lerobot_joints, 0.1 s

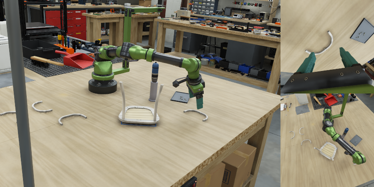R joints 22 73 69 54 -67 91 -61, 565 120 80, -4 41 -91, -83 49 26, 80. Camera 1208 -1032 596, -62 70 -36, 73 68 6
{"j1.pos": 22.2, "j2.pos": 72.9, "j3.pos": 69.2, "j4.pos": 53.9, "j5.pos": -67.4, "j6.pos": 90.5, "j7.pos": -60.5, "grip.pos": 85}

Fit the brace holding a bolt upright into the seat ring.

{"j1.pos": 25.4, "j2.pos": 73.7, "j3.pos": 72.1, "j4.pos": 56.5, "j5.pos": -66.9, "j6.pos": 86.5, "j7.pos": -73.9, "grip.pos": 85}
